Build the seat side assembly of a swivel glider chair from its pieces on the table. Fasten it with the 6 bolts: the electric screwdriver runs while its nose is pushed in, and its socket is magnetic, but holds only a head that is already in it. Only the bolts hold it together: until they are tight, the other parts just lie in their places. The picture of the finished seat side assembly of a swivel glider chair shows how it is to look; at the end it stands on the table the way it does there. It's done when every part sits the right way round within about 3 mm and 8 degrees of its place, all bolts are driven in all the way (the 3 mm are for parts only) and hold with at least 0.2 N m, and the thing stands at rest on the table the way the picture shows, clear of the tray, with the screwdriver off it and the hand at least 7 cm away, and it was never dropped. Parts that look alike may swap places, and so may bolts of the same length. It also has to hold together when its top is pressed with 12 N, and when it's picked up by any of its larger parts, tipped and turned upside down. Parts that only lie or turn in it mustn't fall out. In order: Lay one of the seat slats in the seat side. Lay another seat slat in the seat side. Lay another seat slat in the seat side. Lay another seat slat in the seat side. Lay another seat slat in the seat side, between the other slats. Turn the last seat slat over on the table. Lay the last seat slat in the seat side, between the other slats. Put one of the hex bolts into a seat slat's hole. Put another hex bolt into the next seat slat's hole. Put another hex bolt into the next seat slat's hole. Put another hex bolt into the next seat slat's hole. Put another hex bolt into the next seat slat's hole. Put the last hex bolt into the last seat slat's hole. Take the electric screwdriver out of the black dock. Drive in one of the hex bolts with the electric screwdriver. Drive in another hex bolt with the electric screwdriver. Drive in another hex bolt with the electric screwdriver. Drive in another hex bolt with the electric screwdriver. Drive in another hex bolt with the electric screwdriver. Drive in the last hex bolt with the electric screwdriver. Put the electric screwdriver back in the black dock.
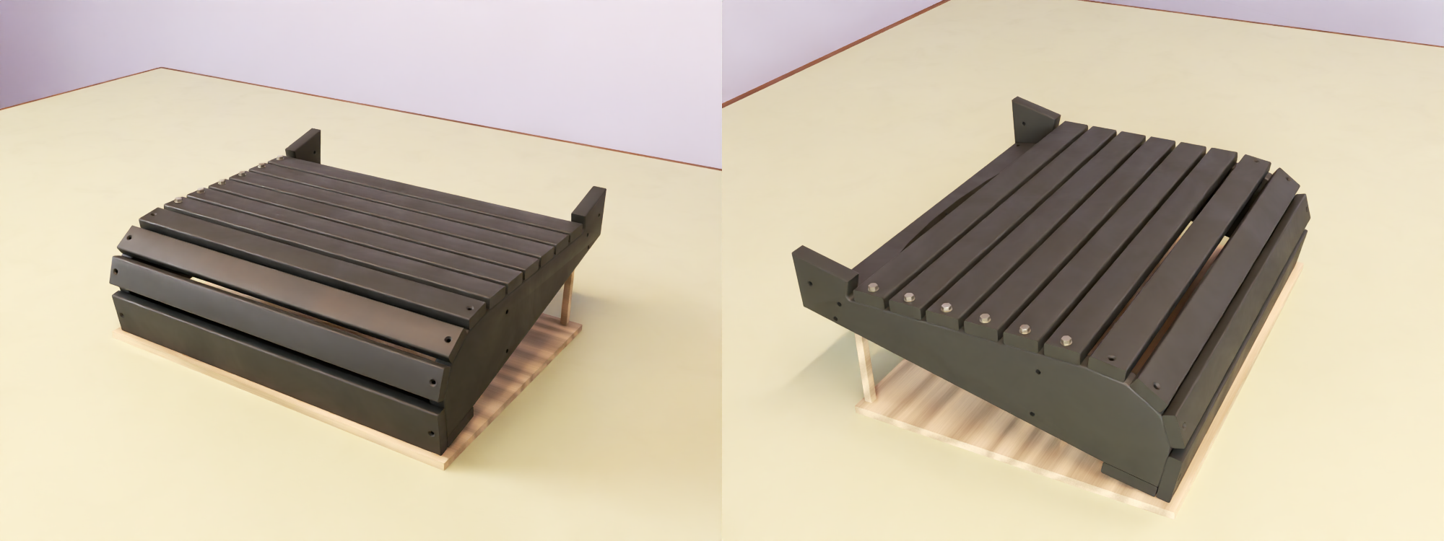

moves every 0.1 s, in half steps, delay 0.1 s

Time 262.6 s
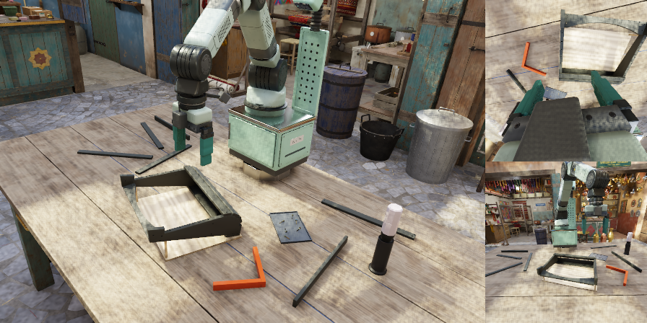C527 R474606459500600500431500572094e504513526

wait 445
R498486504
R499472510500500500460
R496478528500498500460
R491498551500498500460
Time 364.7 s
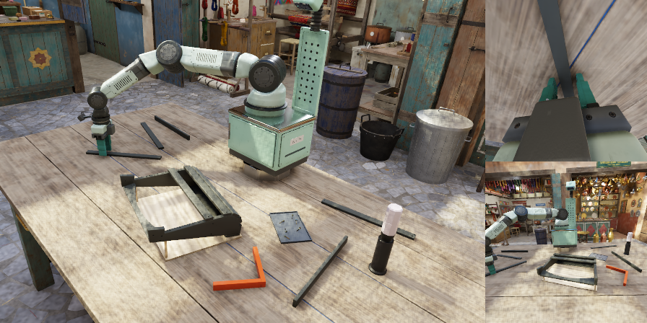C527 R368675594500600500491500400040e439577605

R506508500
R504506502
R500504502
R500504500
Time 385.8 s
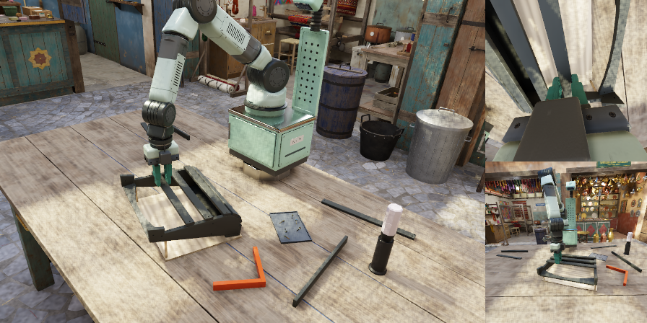C527 R445653501499600500412500452023e467526541

R500500500500500500504
hold
hold
hold
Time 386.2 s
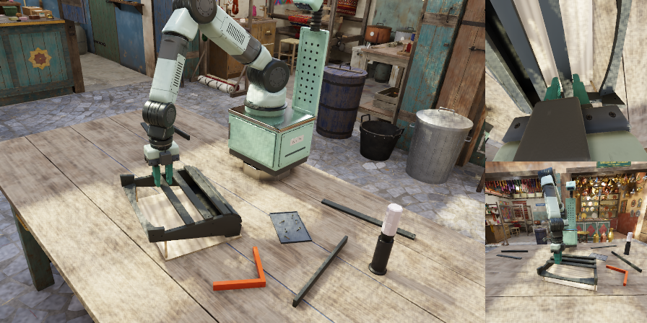C527 R445653501499600500412500452027e467526540

R498498500
R498494500
R500492500
R500492502500500500473
R493494512
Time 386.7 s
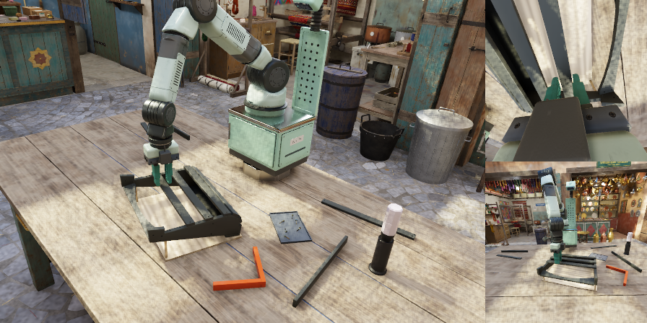C527 R445652501499600500412499452027e468525541

R485496525
R478496537
R474496545
R476496543
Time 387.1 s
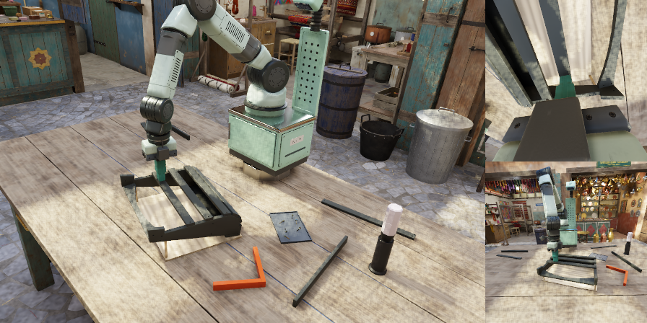C527 R442651506499600500412499452000e466524545

R482498533
R487502523
R495506512
R498506504
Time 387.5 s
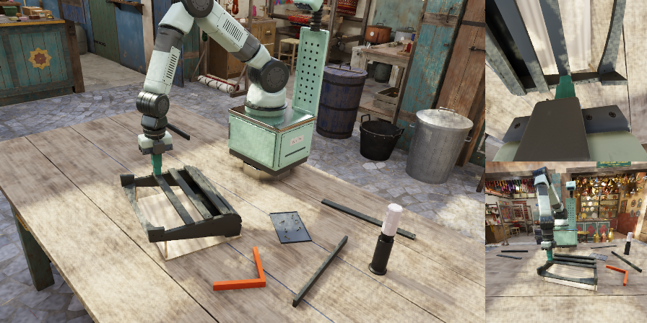C527 R438650514499600500412499452000e464523550

hold
hold
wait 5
R500502500
R500506500
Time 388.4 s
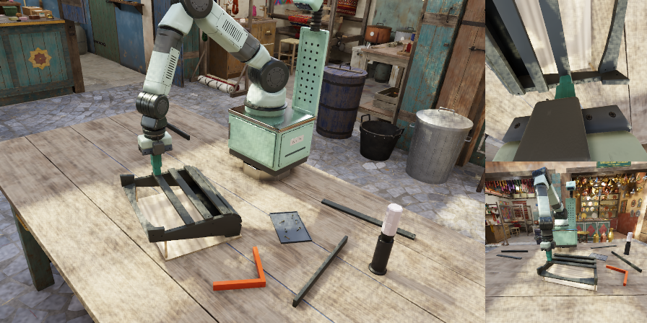C527 R438651514499600500412499452000e464524550

R500508500
R500506500
R500504500
hold
